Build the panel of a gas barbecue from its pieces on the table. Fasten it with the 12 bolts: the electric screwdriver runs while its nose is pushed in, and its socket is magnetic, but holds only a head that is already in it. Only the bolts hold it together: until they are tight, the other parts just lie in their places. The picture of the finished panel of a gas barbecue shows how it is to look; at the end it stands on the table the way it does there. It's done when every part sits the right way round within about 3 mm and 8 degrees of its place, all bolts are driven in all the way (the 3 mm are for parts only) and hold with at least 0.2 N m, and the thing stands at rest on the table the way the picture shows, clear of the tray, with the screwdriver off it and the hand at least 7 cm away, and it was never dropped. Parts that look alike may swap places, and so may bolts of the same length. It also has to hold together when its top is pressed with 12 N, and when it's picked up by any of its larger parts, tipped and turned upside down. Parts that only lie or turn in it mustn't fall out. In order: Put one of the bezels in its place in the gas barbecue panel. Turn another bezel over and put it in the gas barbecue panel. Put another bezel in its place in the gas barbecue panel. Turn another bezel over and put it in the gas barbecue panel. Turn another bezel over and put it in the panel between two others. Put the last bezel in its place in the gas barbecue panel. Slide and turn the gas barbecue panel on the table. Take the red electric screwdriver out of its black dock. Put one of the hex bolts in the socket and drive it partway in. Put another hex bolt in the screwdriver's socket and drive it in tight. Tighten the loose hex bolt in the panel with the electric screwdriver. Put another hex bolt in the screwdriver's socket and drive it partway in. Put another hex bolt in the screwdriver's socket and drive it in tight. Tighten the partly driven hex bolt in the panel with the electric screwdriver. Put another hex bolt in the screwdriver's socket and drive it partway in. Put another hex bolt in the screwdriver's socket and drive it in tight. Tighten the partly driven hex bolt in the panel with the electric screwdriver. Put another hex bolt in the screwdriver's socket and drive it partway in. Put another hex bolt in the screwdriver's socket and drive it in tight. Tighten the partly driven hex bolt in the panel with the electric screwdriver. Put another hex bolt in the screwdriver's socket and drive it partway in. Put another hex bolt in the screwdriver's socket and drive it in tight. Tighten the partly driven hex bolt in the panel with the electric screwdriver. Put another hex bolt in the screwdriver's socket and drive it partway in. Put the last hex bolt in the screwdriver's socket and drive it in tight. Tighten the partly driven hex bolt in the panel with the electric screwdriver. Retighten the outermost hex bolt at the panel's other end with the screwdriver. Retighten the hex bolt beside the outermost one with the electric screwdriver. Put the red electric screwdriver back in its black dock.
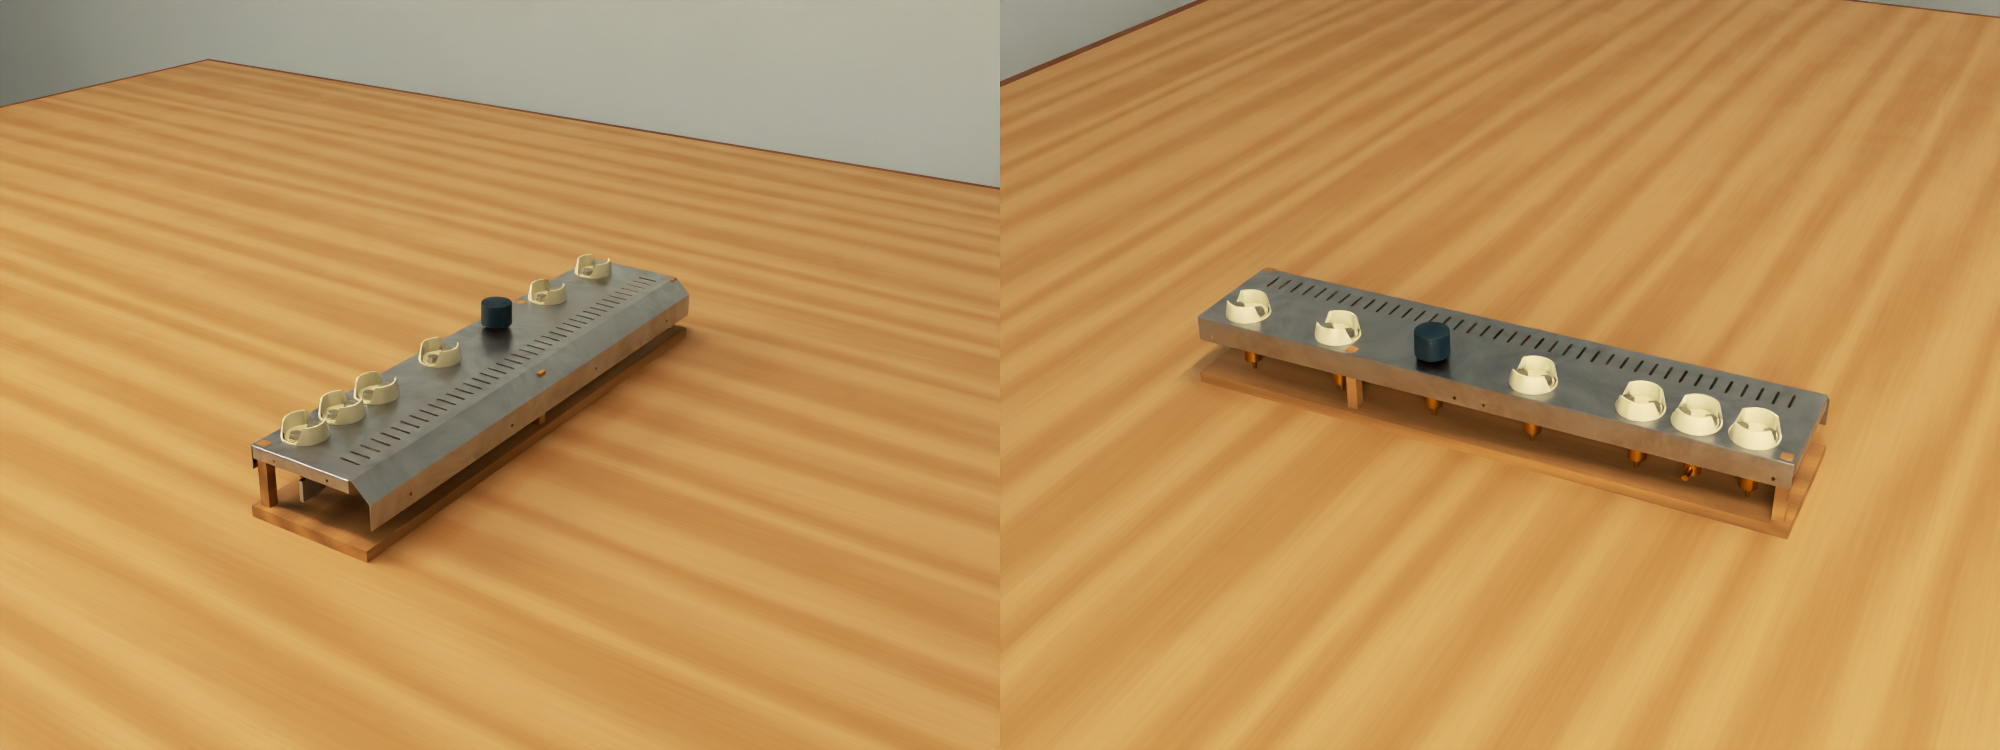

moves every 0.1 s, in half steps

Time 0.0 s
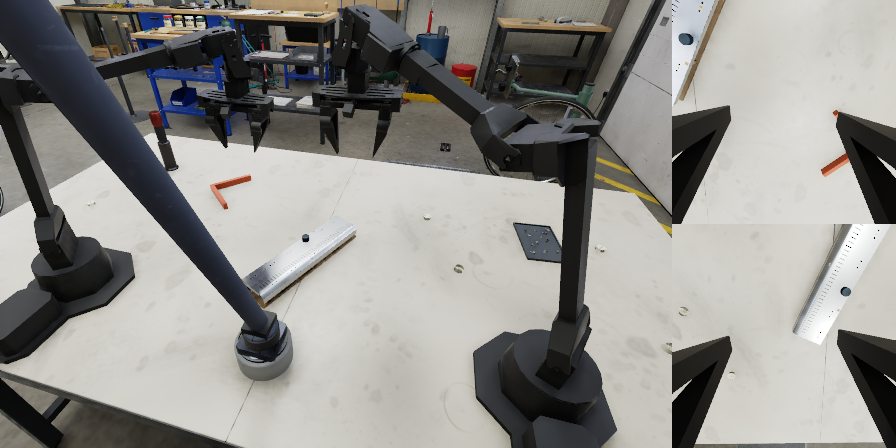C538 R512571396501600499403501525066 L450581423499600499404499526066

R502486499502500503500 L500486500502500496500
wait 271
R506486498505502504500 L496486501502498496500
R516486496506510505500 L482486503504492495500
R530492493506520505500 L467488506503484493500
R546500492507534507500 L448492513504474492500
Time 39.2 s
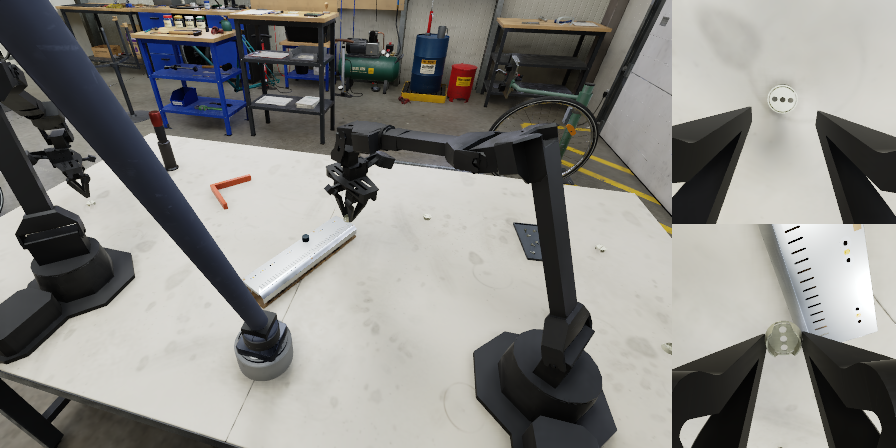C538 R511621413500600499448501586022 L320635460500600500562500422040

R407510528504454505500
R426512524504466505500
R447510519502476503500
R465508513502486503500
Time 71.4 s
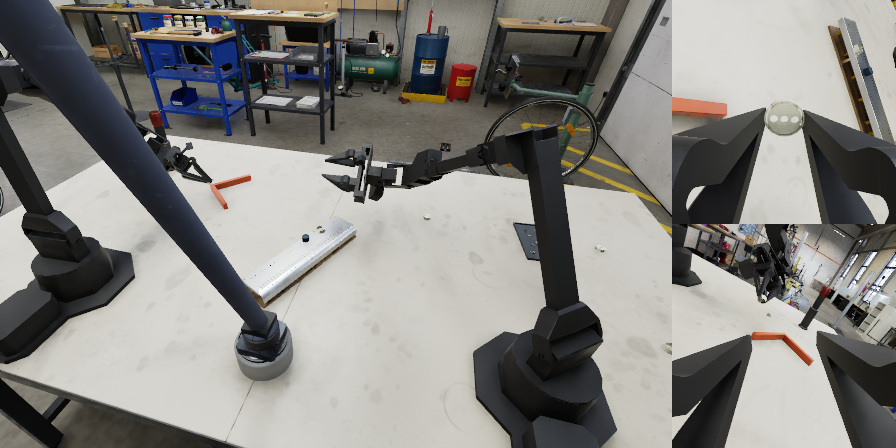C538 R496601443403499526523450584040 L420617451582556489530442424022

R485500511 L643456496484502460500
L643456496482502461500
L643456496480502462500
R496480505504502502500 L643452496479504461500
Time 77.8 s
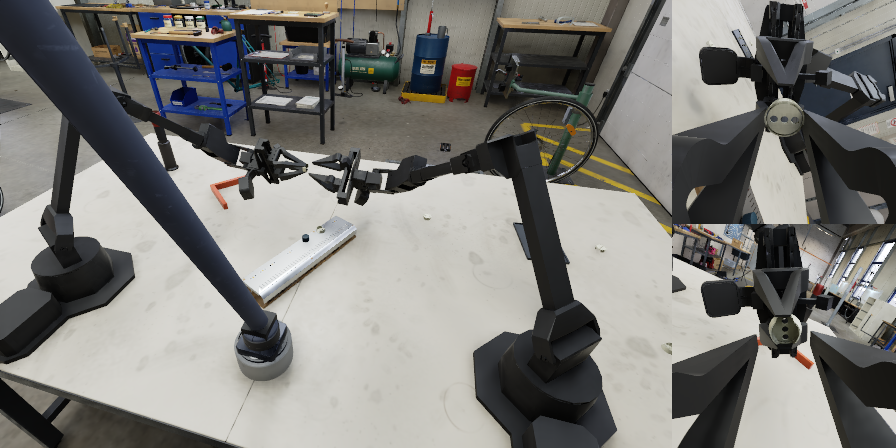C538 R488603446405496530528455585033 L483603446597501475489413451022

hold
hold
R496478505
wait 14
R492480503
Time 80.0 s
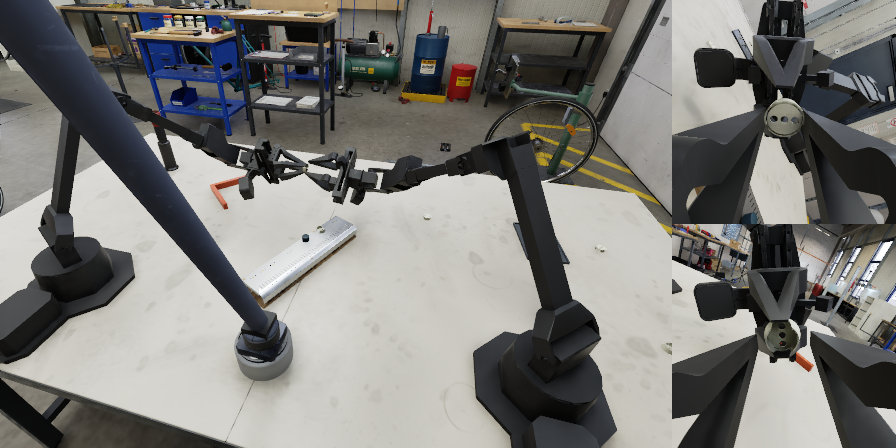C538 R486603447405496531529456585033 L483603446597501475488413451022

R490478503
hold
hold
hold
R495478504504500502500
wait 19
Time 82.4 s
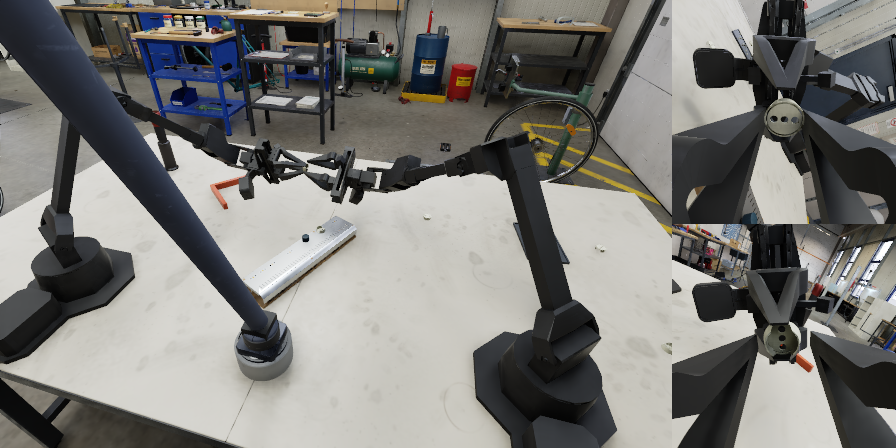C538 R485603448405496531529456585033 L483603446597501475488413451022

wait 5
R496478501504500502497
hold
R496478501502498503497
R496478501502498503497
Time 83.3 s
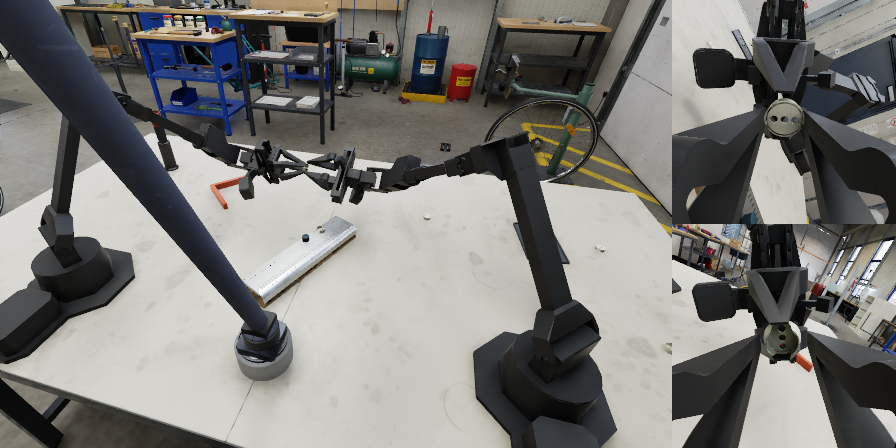C538 R485603448405496531529456585027 L483603446597501475488413451022

hold
R497478502504500502497
hold
R497478502505500504497
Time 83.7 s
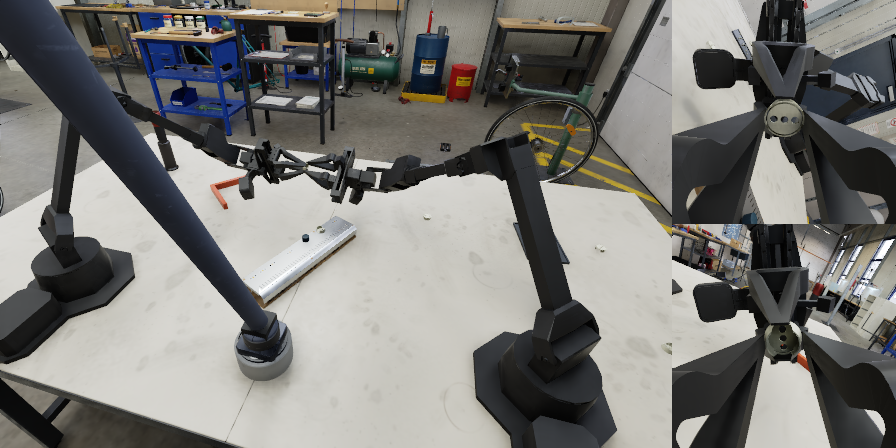C538 R485603447405496530529457585023 L483603446597501475488413451022

hold
hold
R497478502505500504497
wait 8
L503482500502500496514
hold
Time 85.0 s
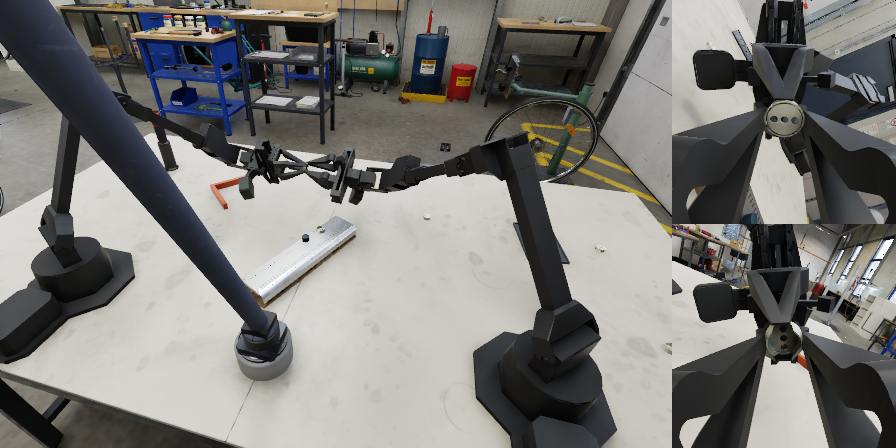C538 R484603448405496530529457585022 L483603446597501475488413451025

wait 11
R498476501
R503468500507500503500 L498476501
R509456499508500504500 L492470503504500495500
R516452496 L484468504
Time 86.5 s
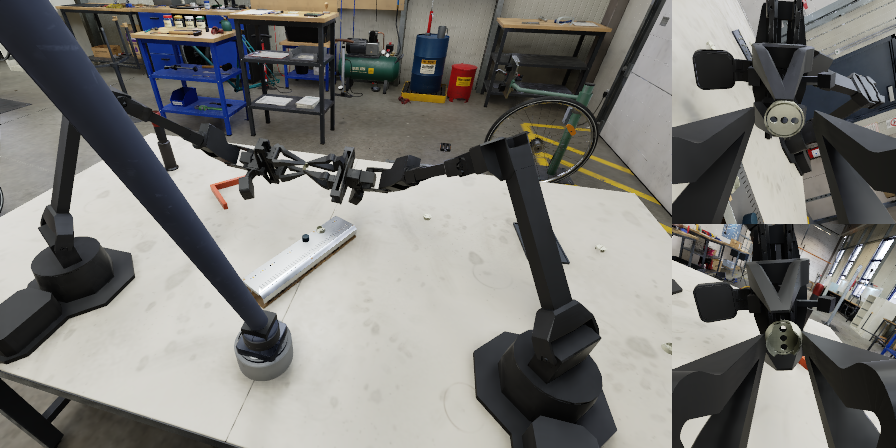C538 R484603448405496530529457585022 L483603446597501475488413451036

R524454492 L473468507
R529452486508494501500 L458470510512500496500
R528454477509486499500 L444472515520502498504
R521468468507474493500 L427480518534506503500
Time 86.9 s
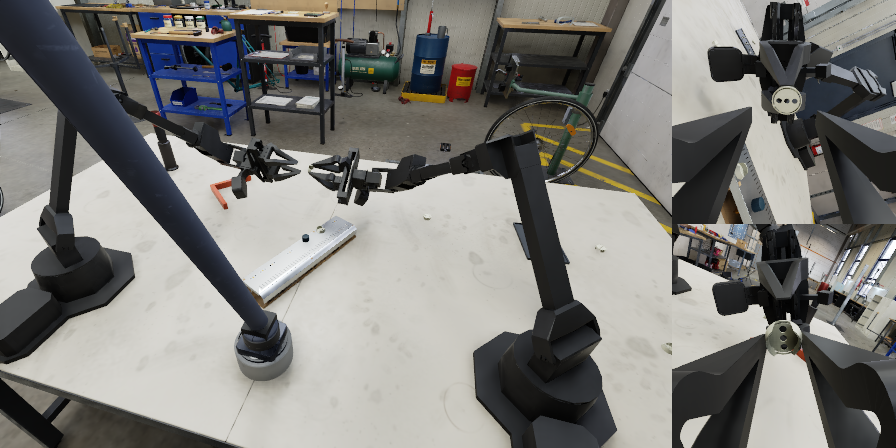C538 R488604445404498526525457587022 L477604447596504474489416448040

R512486459505462486500 L411486520546510506500
R501492447505448477500 L394494524560516511500
R488494439507436468500 L381500526573520516500
R480508431507430458500 L372506528580524519500
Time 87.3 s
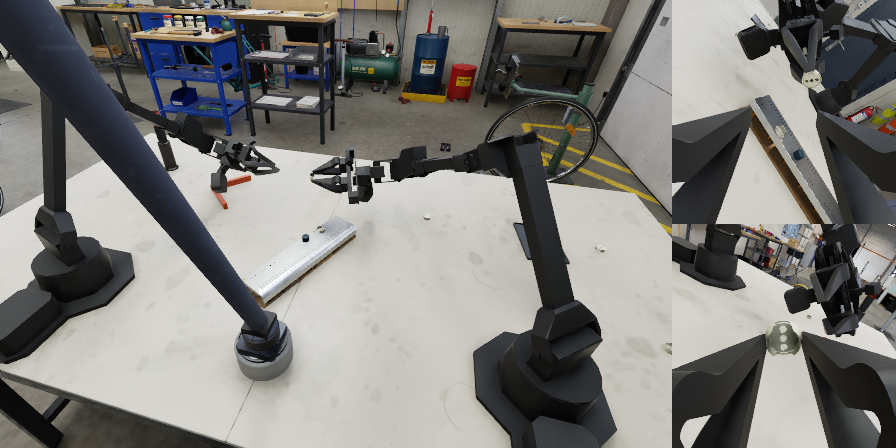C538 R488605437401511499494457590022 L461608452593520470489435425040

R474514423508428450500 L368510529585528523500
R470516418510432441500 L366510530585532525500
R469518416512438435500 L363508532584536528500
R470520418519446430500 L362506535583540529500
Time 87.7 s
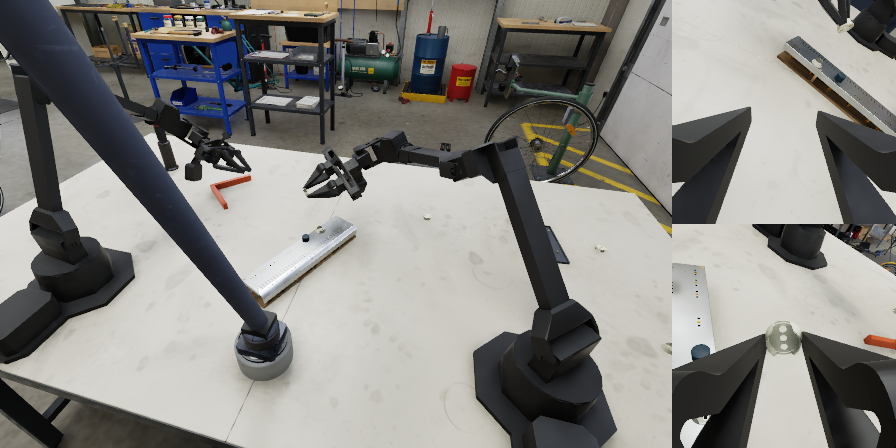C538 R485610426413537468455464582022 L442612456584543468482467407040

R476520421523454426500 L363504539581542530500
R479520426530464425500 L362504540579544532500
R479518429536474423500 L358506543576546534500
R478506435545486426500 L358508543570548536500
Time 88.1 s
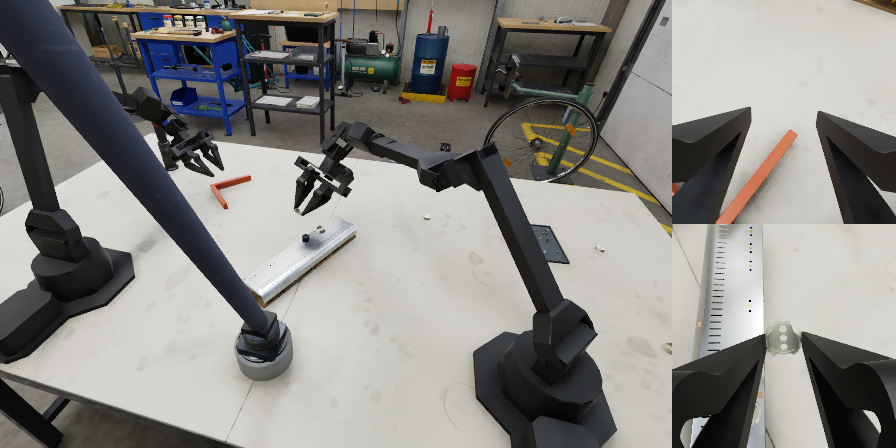C538 R481617412450576459425486565022 L417618462565571474458505409040

R476488439553496430500 L358510543567550538500
R479478446557502439500 L361510543564552540500
R481470452559506448500 L361510543562554544500
R484478464552506460500 L360510542555556546500
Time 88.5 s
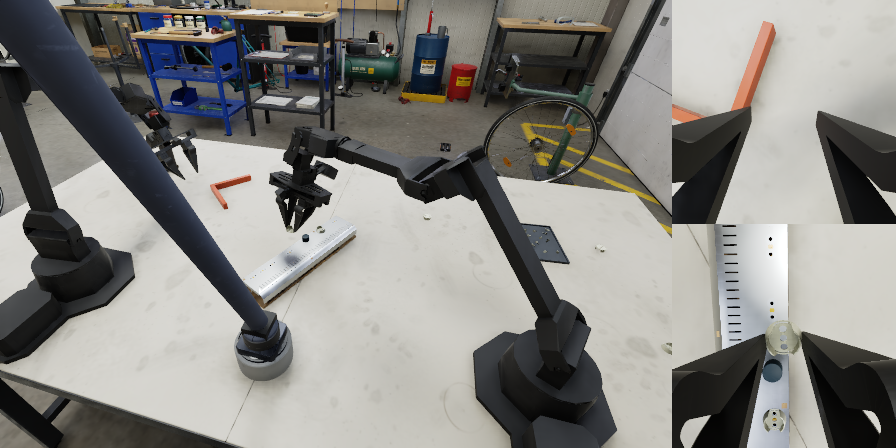C538 R478621402483597481423499564022 L396623468541590483430518431040

R490492473544508468500 L358514538549556548500
R494492485533506481500 L362518535541554547500
R495486494526504491500 L373522532534548544500
R498478501516502498500 L394530527526542540500
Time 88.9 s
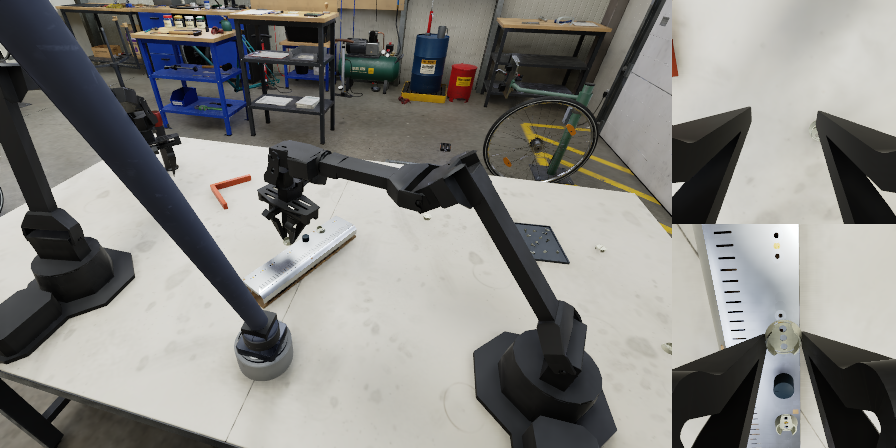C538 R477627399498600496425501566022 L375628473514599494410510458040

L416536521519534533500
R496462505 L443538514512524523500
L464534508
L480522507505506506500
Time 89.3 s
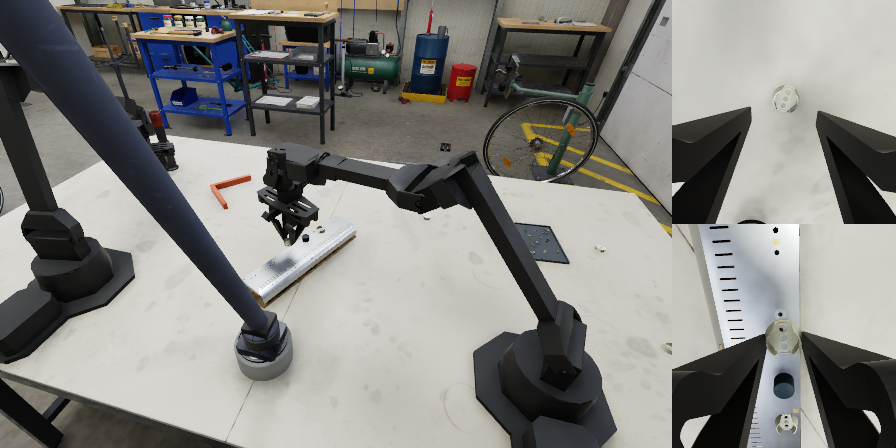C538 R477627399499600497425501566022 L366634475501600499404501471040

hold
L495502504
hold
hold
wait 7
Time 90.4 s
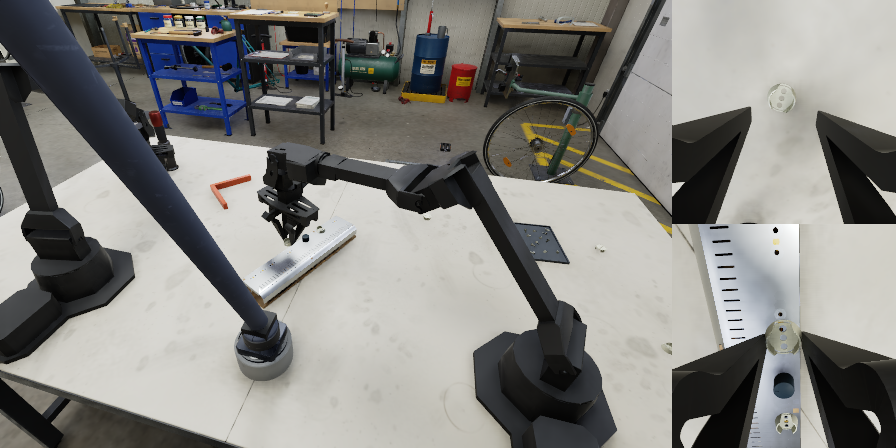C538 R477627399499600498425501566022 L365635475501600500404501471040

hold
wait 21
R497472502
R497494500504502502500
R499510498502502499500
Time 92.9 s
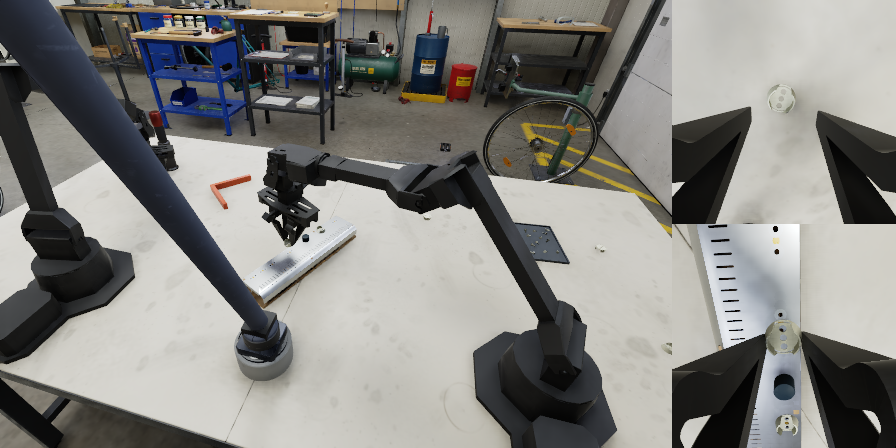C538 R477628399499600498425501566022 L365636475501600500404501471040

R498512497
R499516496
R498512497
R497504500
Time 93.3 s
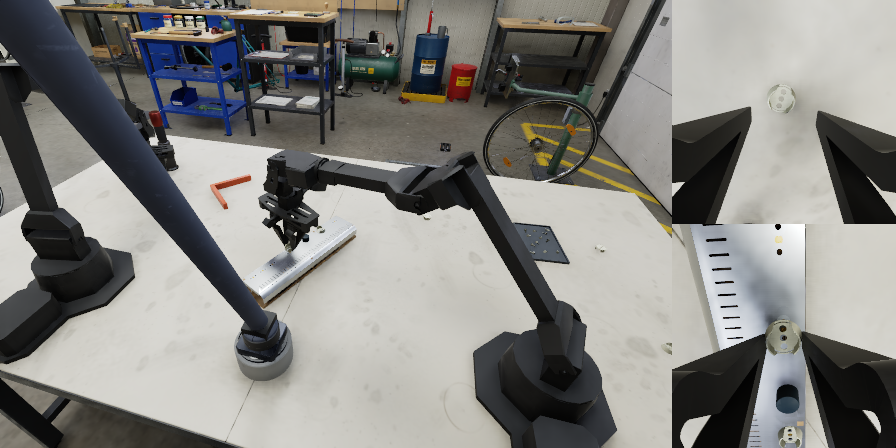C538 R477631398500600497425502567022 L365636475501600500404501471040

hold
hold
hold
hold
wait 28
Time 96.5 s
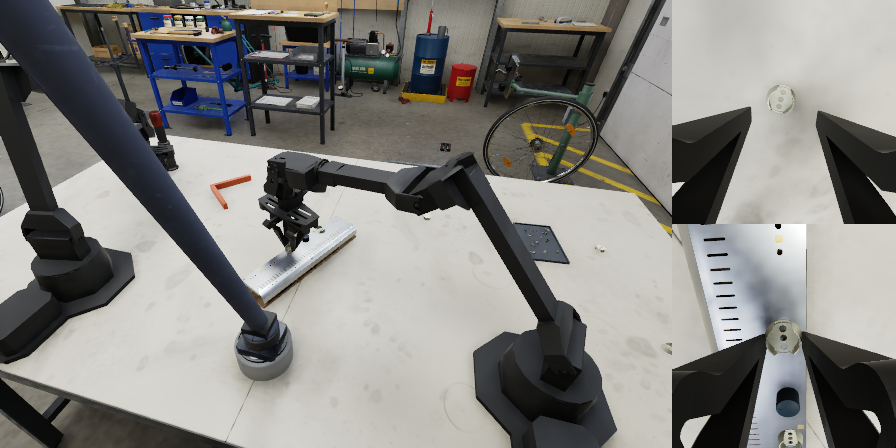C538 R477631398500600497425502566022 L365636475501600500404501471040

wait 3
R497494500501502502500
R497496500
R498500501
R498502504
hold
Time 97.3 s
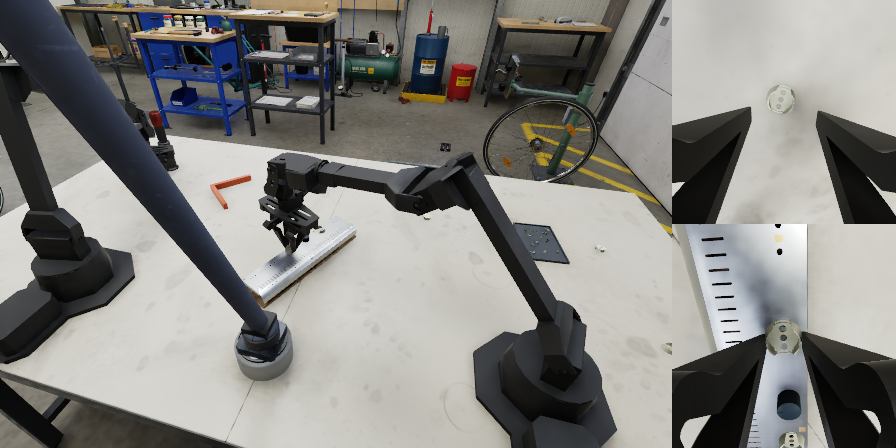C538 R477632398500600497426502567022 L365636475501600500404501471040

R498498504
hold
hold
hold
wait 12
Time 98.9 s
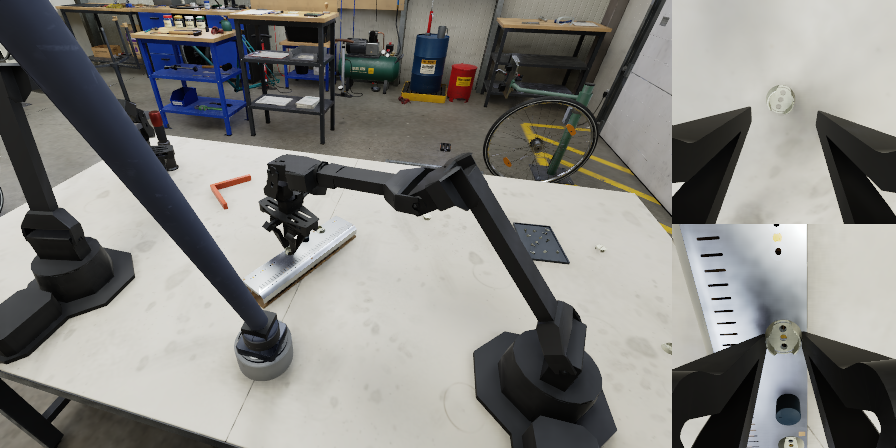C538 R477633398501600497426502567022 L365636475501600500404500471040

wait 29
R497486502
R495476504504500505500
R492470503504500505509
hold
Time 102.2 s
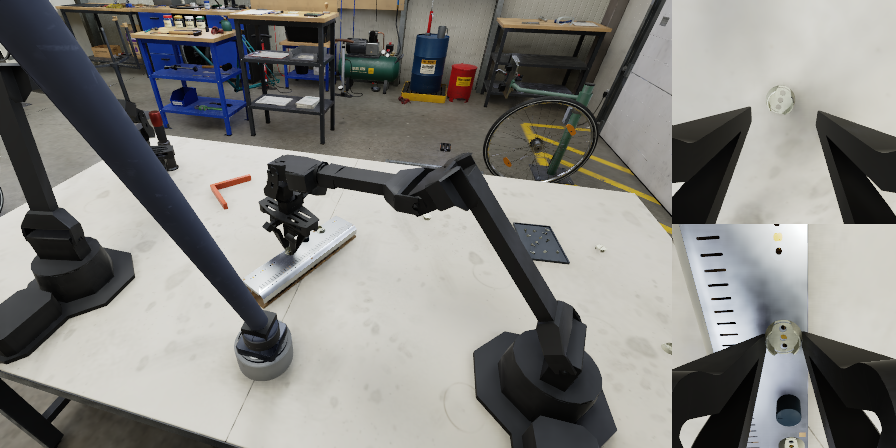C538 R477633398501600497426502567027 L365636475501600500404500471040

hold
hold
hold
hold
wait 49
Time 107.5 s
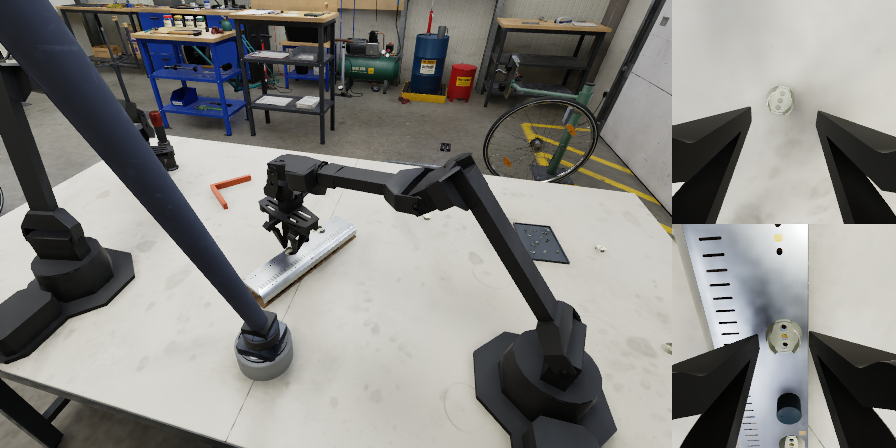C538 R477633398501600497426503567031 L365636475501600500404500471040

L499502506503502500497
L502518506
L505530506503504498497
L505536504
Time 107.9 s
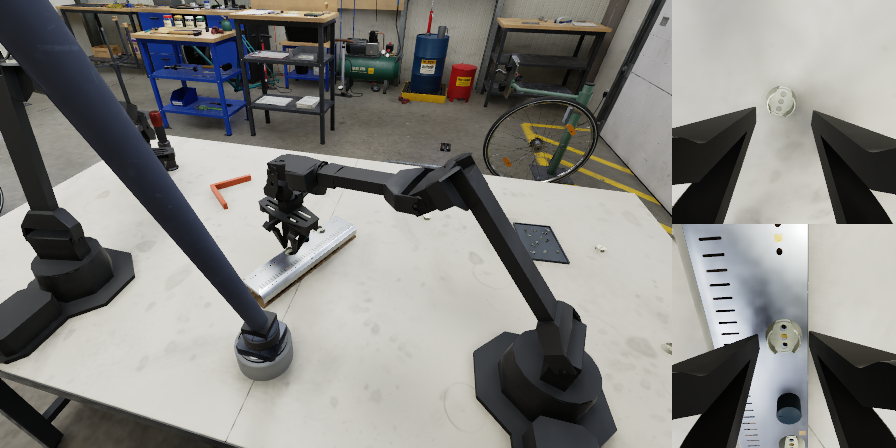C538 R477633398501600497426503567031 L365637475501600500404500472035

L505530504
L504522502
L502512503
hold
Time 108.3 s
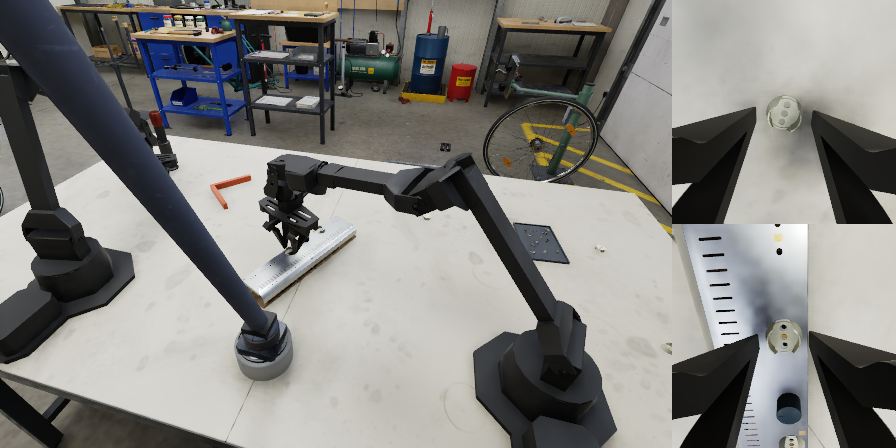C538 R477633398501600497426503567031 L366643475501600500404501473034

L502500503
hold
hold
L502498503504502499497
hold
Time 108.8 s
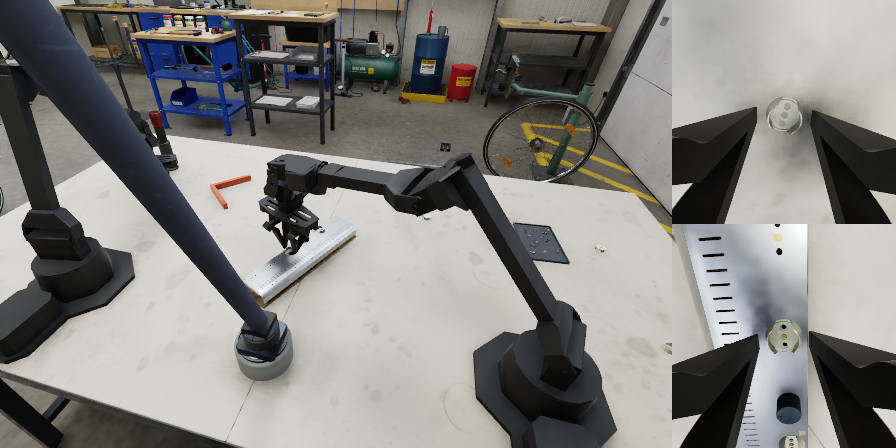C538 R477633398501600497426503567031 L366643475501600500404501473034

L502496503503502500497
hold
L500494503502500499497
hold
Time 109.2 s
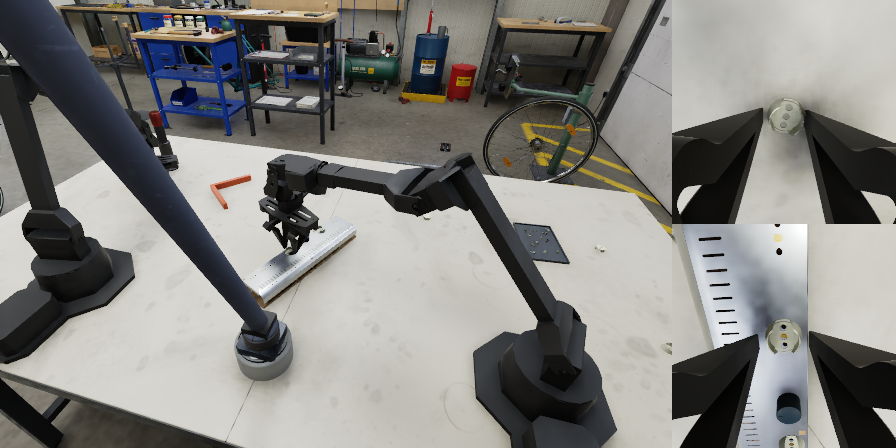C538 R477633398501600497426503567031 L366644475502600501404502474025

L498494501502500499497
hold
L498494501503498500497
hold
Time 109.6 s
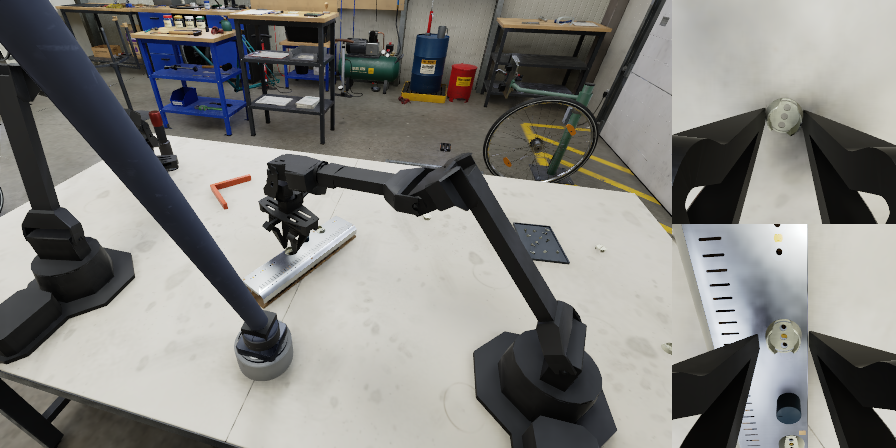C538 R477633398501600497426503567031 L366644475502600501404502474023

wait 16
R494464505505500506500 L497486507503500500500
R492450506506500508500 L499474513506500501500
R492442506 L501464514507500500500
R494434505 L503458515
R501430504506504508500 L510454507507502500500
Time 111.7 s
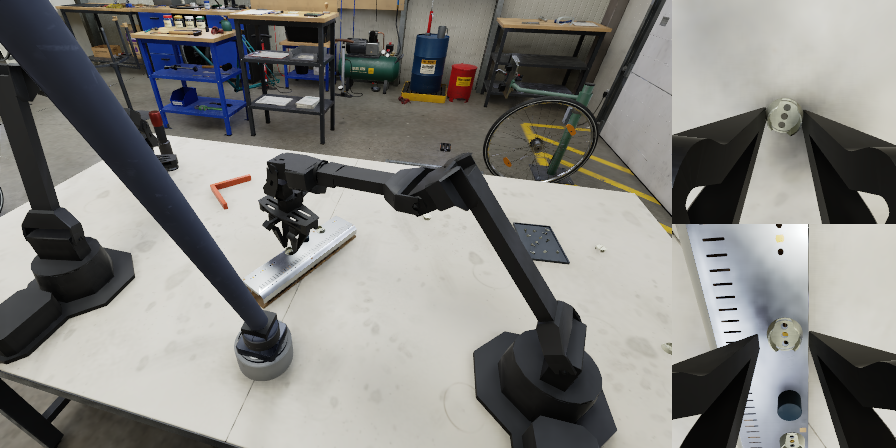C538 R477632398501600497426503567031 L366643475502600500404502474023

R515426507506506508509 L518452494507506500500
R535422507506512508500 L535454480506510498500
R559424510505518506500 L552456463504514499500
R582424515505526506500 L570460447504518499500
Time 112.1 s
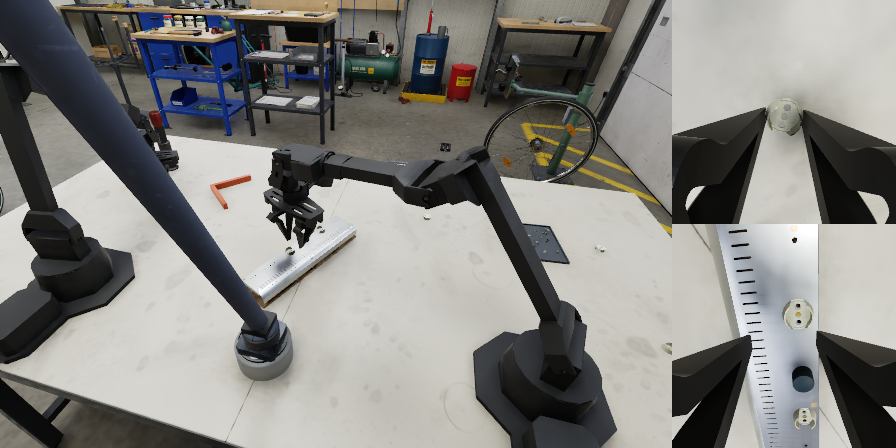C538 R482626398501600497429503570040 L370638472502600501403502477023

R600426516505530506500 L588462434504522499500
R615430516505534506500 L600464423504528499500
R624438514505536506500 L606468419504530499500
R629444511506538505500 L608472417503530500500
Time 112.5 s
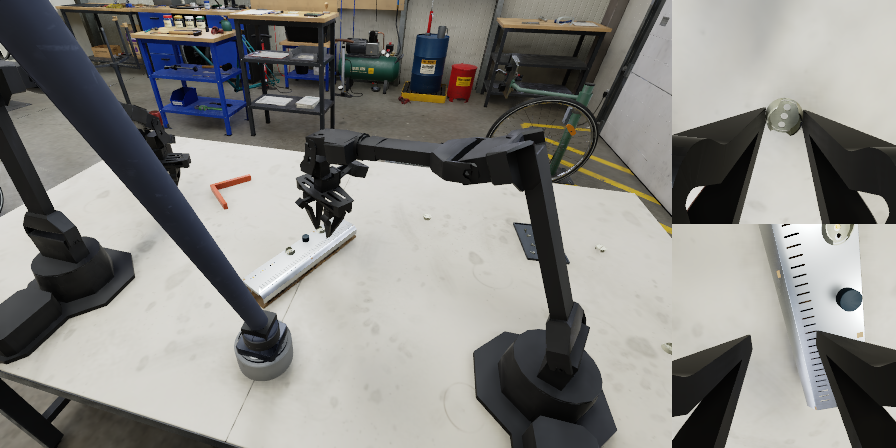C538 R499620399501600497442503581040 L384635460502600501400502490023

R633446510506538505500 L608476417503530500500
R632452509506538505500 L607478416502530499500
R633460507505538504500 L606478414503530498500
R635470509505540504500 L605474412503530498500
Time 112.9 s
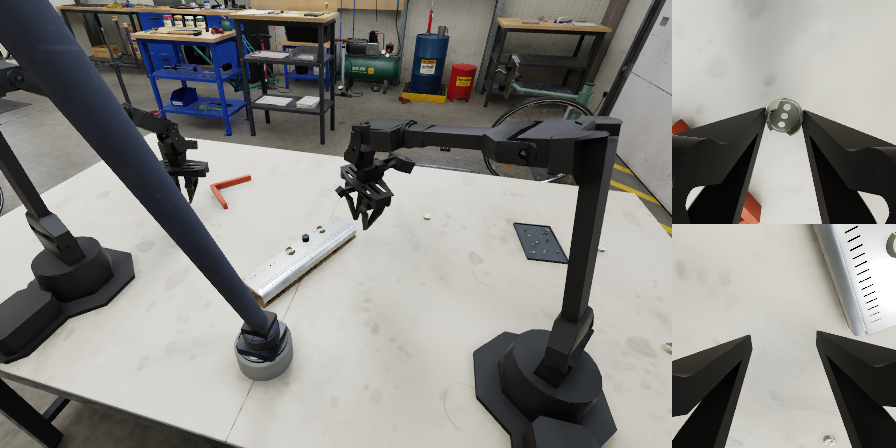C538 R517616400500600497458502591040 L399633448502600500400502505023

R636476511505540504500 L606472411503530498500
R638478514505540504500 L607470413503530498500
R640480513507540503500 L613466417505530496500
R640480510506540501500 L615466420504530495500
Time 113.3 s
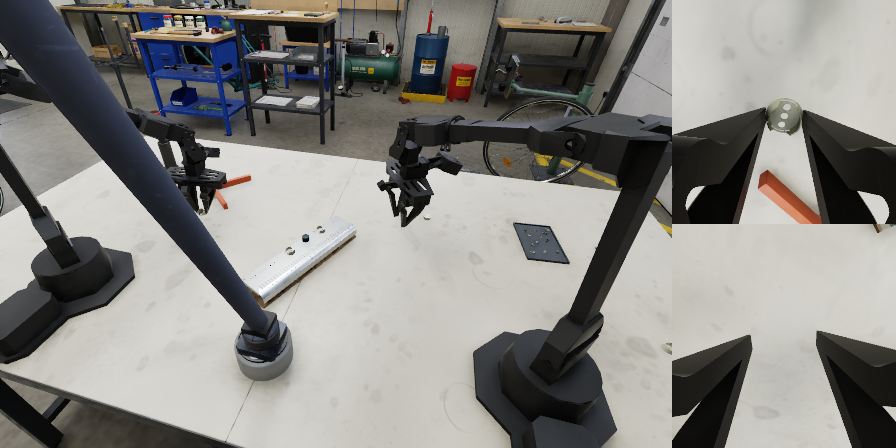C538 R542615402499600497481503598040 L418631431501600499403502522023

R637480510506538501500 L613474417502530496500
R639482511506538501500 L610482413500530500500
R640486513507538503500 L612482409500528500500
R641488514506540501500 L612478409500530500500
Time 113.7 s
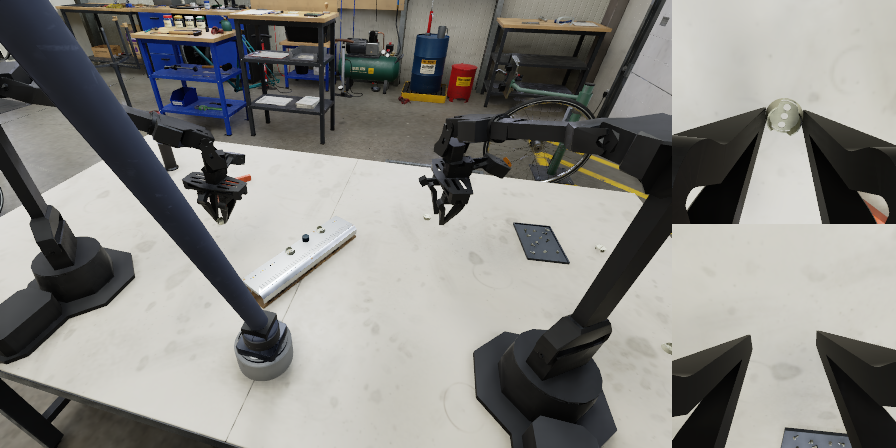C538 R561614403499600497500503600040 L432628419502600499407502536023

R639486511506540501500 L612476409502530499500
R636486511506540501500 L612474412500530497500
R634486512507538500500 L613474414500530497500
R637490515506538501500 L609476419500528497500
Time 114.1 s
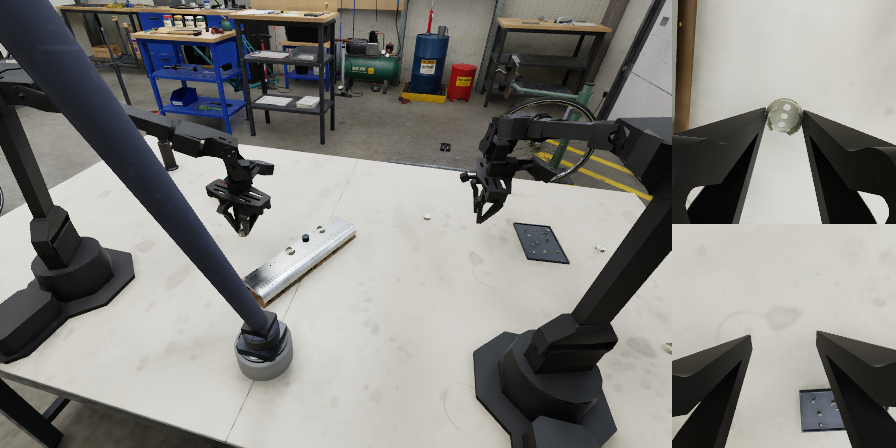C538 R583615404499600498522502598040 L449626404501600499414501551023

R640496517504538499500 L603484424500526497500
R642498519504540499500 L585490434500522497500
R640498520503540500500 L569496445500516497500
R640496520504538499500 L551500461500512497500
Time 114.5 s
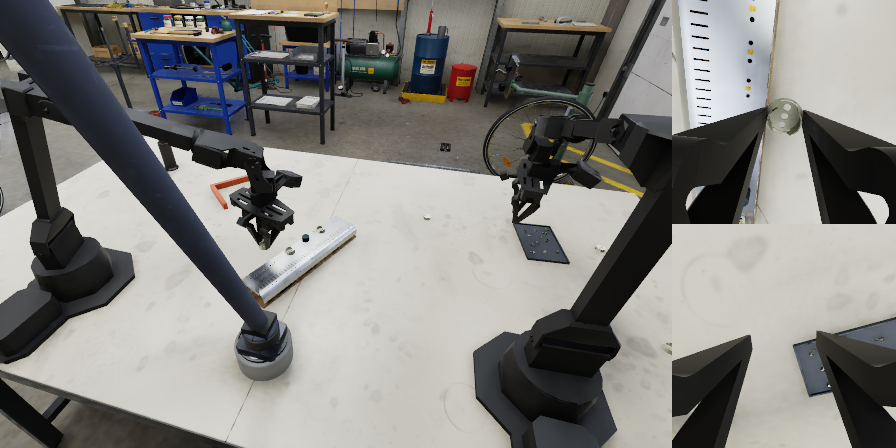C538 R605615406498600498543502590040 L463625392500600498422501562023

R640498517504538499500 L537504476
R639502516503538498500 L523502488
R639506516503540498500 L516496496
R638512517503540498500
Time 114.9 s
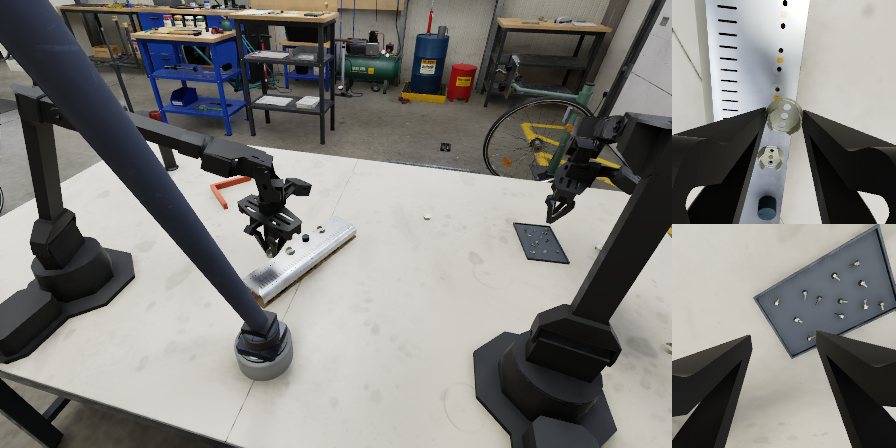C538 R629617407498600499563502578040 L468627388499600498424501565023

R639518516503540498500
R638522514503538498500
R636528511503538498500 L510488497
R629532511503536498500
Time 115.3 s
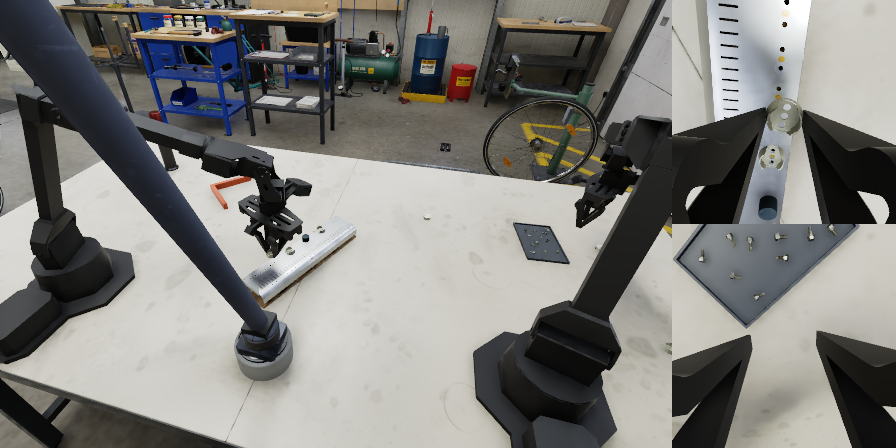C538 R650622409498600500578502563040 L468627388499600498424501565023

R620536510503532498500
R603536512503526498500
R583534512505522496500
R558528512505516496500
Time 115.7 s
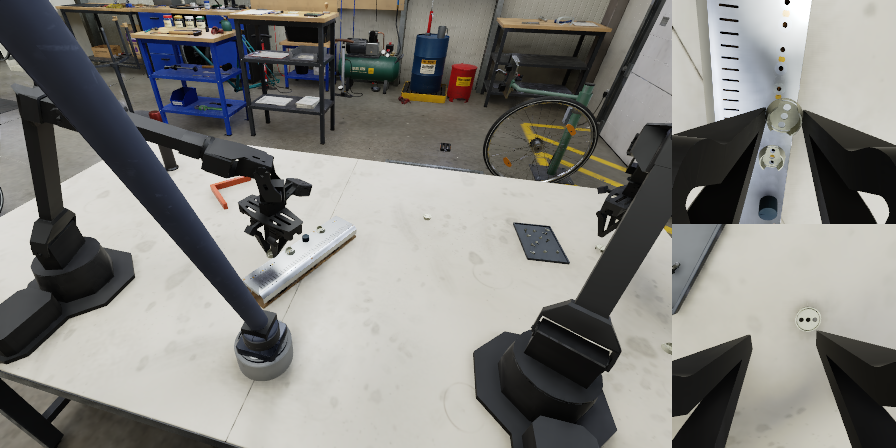C538 R667630409498600500587502549040 L468627388500600498424501565023

R538522512
R523510511
hold
R511492509
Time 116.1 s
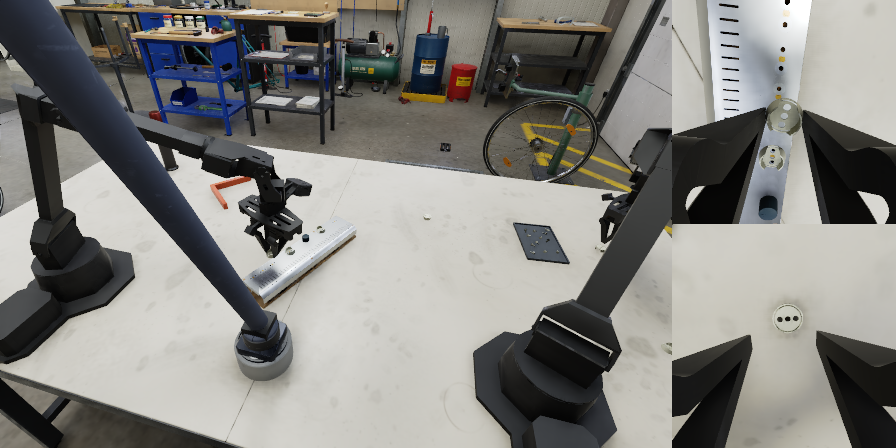C538 R670635409498600500589502546040 L468627388500600498424501565023

hold
hold
hold
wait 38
L508490497500496493500
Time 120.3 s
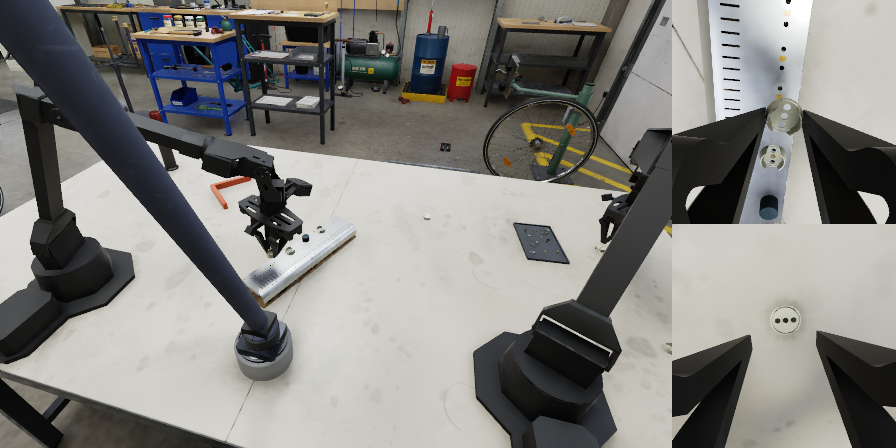C538 R670635409498600500589502546040 L468627388500600498424501565023

L507490493499484491500
L505494489497474490500
L502498486496472491500
L503496488497478490500
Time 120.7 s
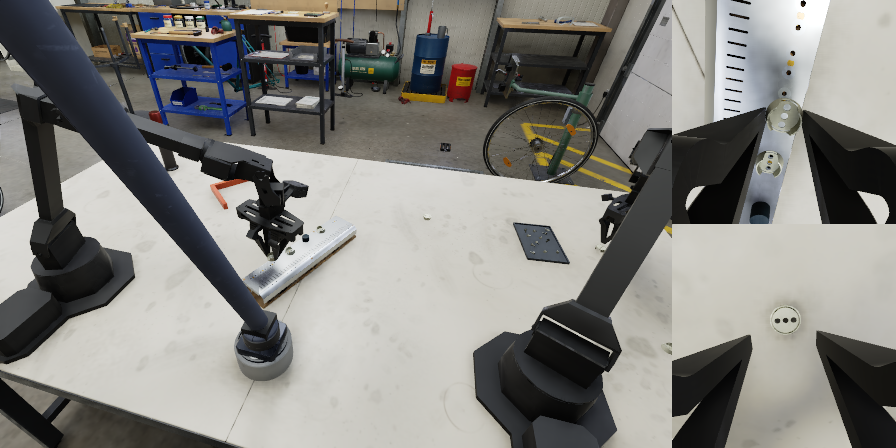C538 R670635409498600500589502546040 L468629388501600498418502558023

L506490491497486490500
hold
hold
hold
